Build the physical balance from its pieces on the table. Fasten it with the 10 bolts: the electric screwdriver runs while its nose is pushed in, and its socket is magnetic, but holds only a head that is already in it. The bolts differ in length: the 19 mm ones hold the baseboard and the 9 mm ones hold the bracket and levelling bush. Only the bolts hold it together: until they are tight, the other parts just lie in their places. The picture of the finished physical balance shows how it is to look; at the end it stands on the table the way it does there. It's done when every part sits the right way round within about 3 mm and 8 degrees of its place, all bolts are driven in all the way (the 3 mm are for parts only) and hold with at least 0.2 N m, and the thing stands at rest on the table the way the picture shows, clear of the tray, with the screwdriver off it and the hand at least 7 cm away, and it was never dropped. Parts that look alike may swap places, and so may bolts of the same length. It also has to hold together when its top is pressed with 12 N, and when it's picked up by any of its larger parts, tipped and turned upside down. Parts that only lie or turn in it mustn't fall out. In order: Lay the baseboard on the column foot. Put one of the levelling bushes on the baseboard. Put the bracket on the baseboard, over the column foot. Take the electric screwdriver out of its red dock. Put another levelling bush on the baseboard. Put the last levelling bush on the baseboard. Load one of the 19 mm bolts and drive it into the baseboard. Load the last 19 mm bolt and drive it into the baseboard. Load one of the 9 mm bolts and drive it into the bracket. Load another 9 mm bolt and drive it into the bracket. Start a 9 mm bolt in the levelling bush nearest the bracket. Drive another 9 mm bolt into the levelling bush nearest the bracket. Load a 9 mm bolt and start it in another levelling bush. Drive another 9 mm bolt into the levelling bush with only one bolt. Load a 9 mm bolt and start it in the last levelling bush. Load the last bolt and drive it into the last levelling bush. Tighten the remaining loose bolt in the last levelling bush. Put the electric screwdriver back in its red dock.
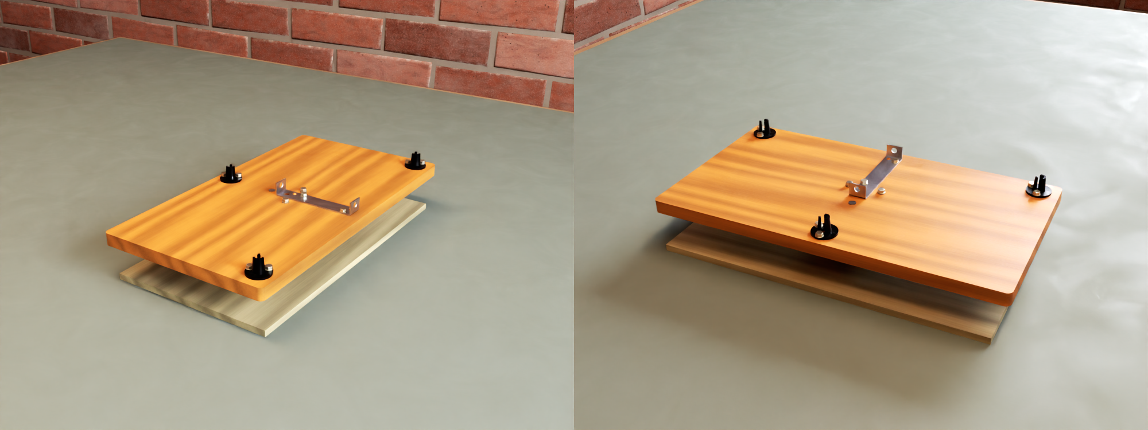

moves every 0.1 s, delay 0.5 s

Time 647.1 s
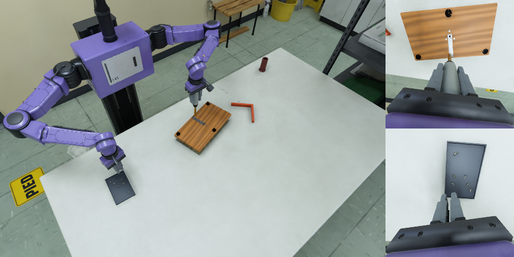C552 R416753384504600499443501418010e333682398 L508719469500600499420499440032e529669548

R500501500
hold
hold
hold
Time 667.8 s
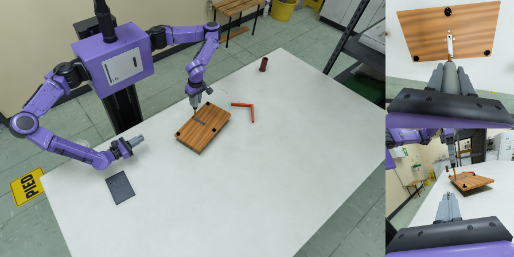C552 R442740427577502564564499423003e336682397 L508723468500600499420499440032e529672547

hold
hold
hold
hold
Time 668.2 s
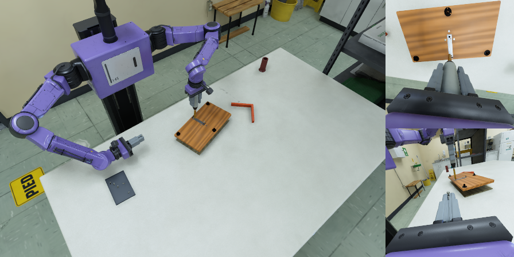C552 R442740427577502564564499423003e336682397 L508723468500600499420499440032e529672547

L500503500
hold
hold
hold
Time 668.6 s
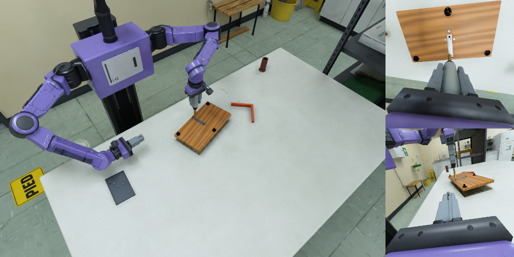C552 R442740427577502564564499423003e336682397 L508723468500600499420499440032e529672547

hold
hold
hold
hold
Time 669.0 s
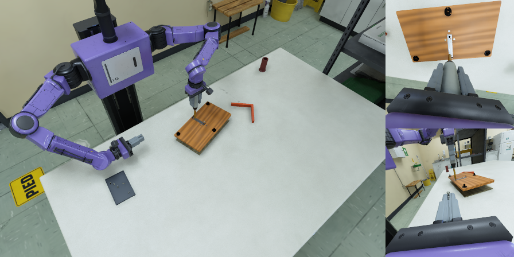C552 R442740427577502564564499423003e336682397 L508723468500600499420499440032e529672547

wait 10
L500502500499499500500
L500501499499496500500
L500498499500495500500
L501495499
L501491500
L500487500
L500485501
L499490501
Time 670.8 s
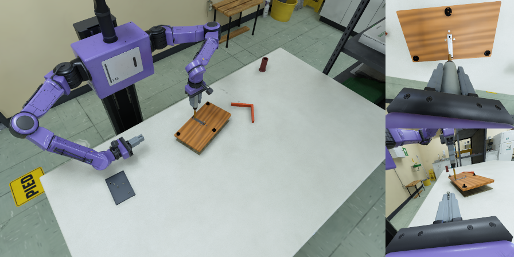C552 R442740427577502564564499423003e336682397 L508723468500600499421499438032e529671547

L500494500
R500500500
hold
hold
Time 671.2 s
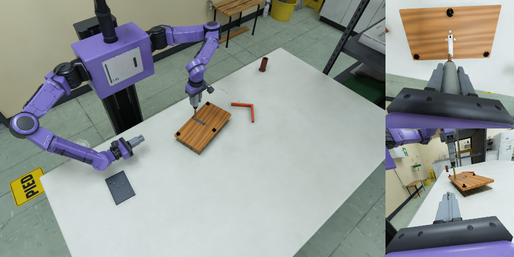C552 R442741427577502564564499423003e336682397 L508720468500600499423499437032e529670547

hold
hold
hold
hold
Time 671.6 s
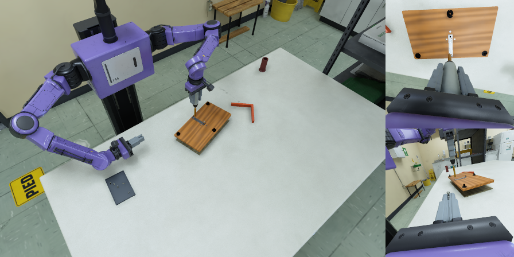C552 R442741427577502564564499423003e336682397 L508718468500600499423499437032e529669547

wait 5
L498497499
L493493496
L484489490
L472486482
L461486475500501500500e497489462
L454486471
L452486469499501500500
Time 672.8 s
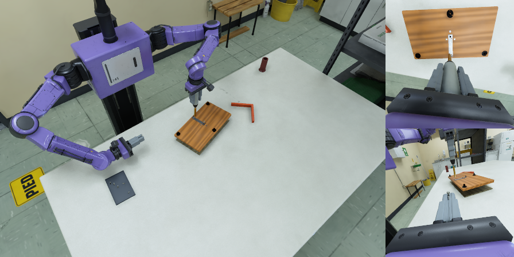C552 R442740427577502564564499423003e336682397 L508718468500600499423499437032e529669547

L452485469499501500500
L451485470e484484452
L451486470500501500500
L451486470499502500500
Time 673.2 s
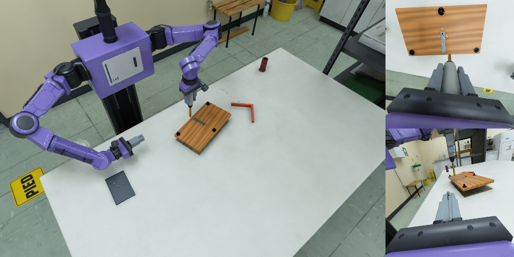C552 R442741427577502564564499423003e336682397 L497714461500600499422499437032e527664534

L451487471e473487456
L450487472
L450486471
L451486471499501501500e464489462
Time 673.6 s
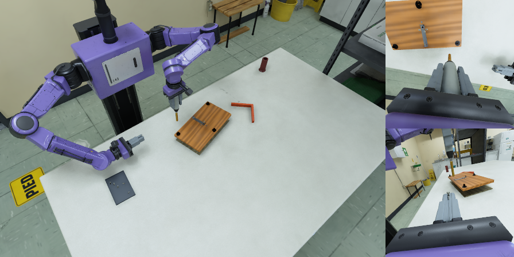C552 R442740427577502564564499423003e336682397 L482709452500600499422500438032e523659521

L454486471
L460488474
L470490479499501500500
L480493486
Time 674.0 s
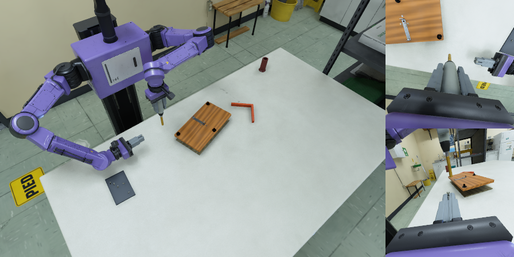C552 R442741427577502564564499423003e336682397 L464705441501600499421500439032e514654504

L490496493
hold
hold
hold
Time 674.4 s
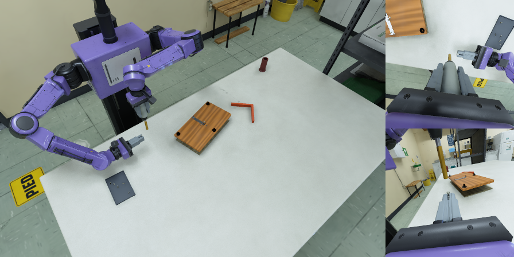C552 R442741427577502564564499423003e336682397 L446700429500600499420499440032e498649490

hold
hold
hold
hold
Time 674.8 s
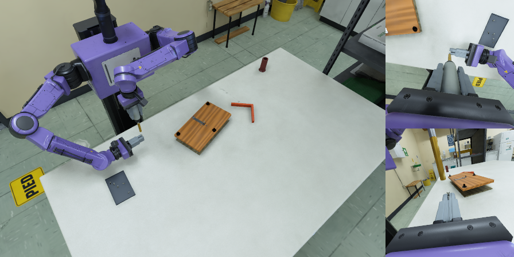C552 R442740427577502564564499423003e336682397 L442699427500600498419499441032e495649488

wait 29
L500500500
L500506499e502507497
L500513498
L500515498
L501514499
L500509500
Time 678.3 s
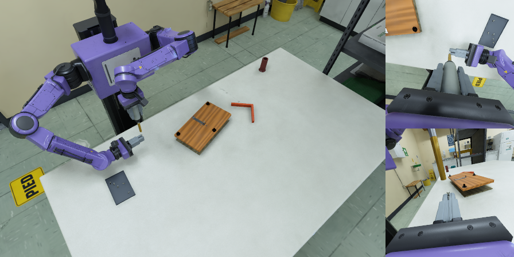C552 R442740427577502564564499423003e336682397 L442699427500600498419499441032e495649488

L500507500
L499505500
L499505500
L499506500
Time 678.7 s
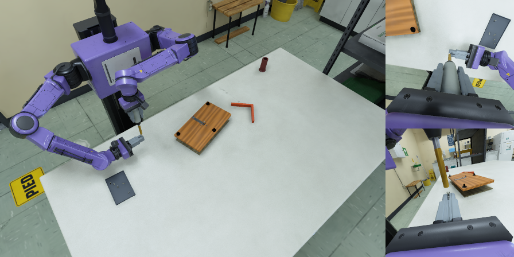C552 R442741427577502564564499423003e336682397 L442704426500600498419499441032e496652487

L500506501
hold
L501503501
hold
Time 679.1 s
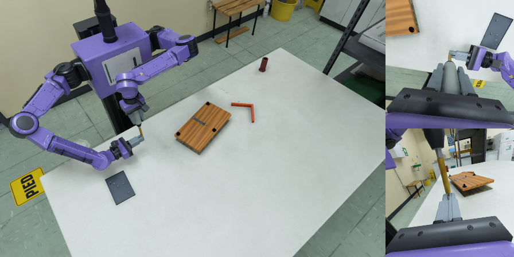C552 R442741427577502564564499423003e336682397 L442706426500600498420499441032e496653486

L501502500
L501502500
L501502501
hold
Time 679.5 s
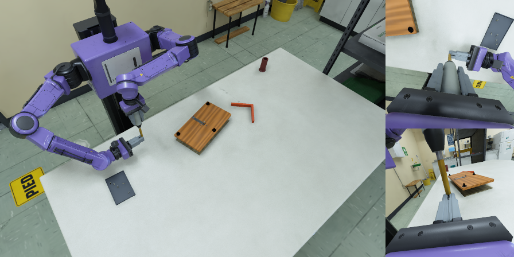C552 R442741427577503564564499423003e336682397 L442707426501600498419499441032e496654486

L500502501
hold
L499502500
L500502500
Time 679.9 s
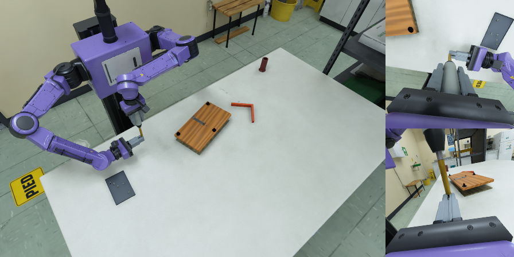C552 R442741427577503564564499423003e336682397 L442707426500600498419499441032e497654486

hold
L501500501
L501499501
L501498501
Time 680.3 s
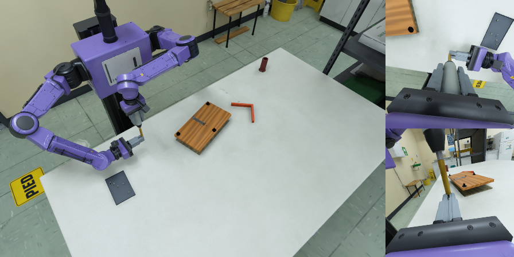C552 R442741427577503564564499423003e336682397 L442707426500600498420499441032e497654486

L501498500
hold
hold
hold
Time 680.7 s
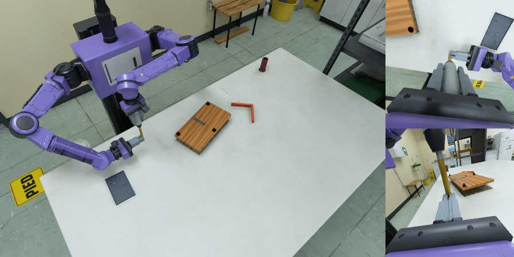C552 R442741427577502564564499423003e336682397 L442707426500600498420499441032e497654486

hold
hold
hold
hold
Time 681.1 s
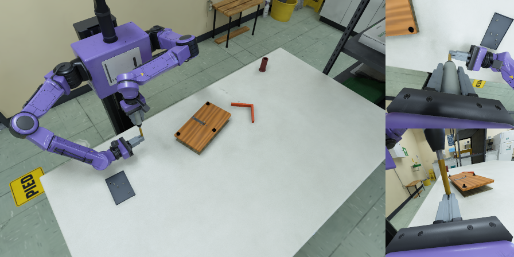C552 R442740427577502564564499423003e336682397 L442706426500600498419499441032e497653487

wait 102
R500500500500500500514
R500500500500500500508
L500499501
hold
hold
hold
hold
